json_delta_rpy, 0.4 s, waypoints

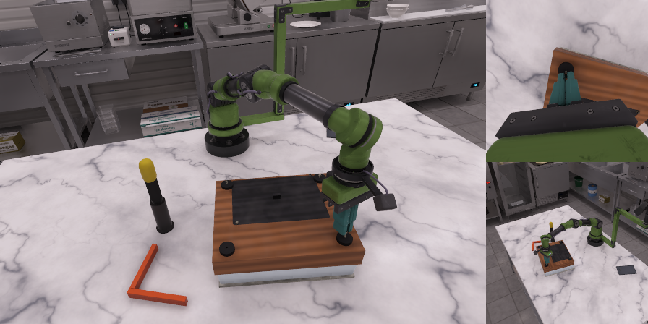R 590 142 134, 5 1 -100, 26 -96 0, 5. Camera 941 -127 592, -80 16 -58, 23 97 -5

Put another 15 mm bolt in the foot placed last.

{"arm": {"position": {"x": -8.7, "y": -47.0, "z": 11.7}, "rotation": {"roll": -0.3, "pitch": 0.6, "yaw": -3.6}, "grip": 0.03}}
